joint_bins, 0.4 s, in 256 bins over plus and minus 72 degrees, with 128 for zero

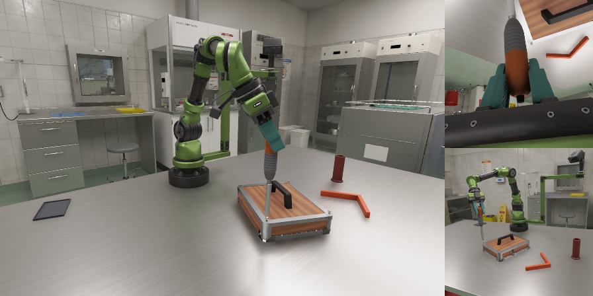R joints -9 21 -35 87 18 87 -114, 477 -43 259, 30 40 -86, -80 60 0, 30. Camera 826 -476 386, -76 60 -25, 62 79 1

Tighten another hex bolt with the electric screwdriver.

128 128 128 129 129 126 128 54
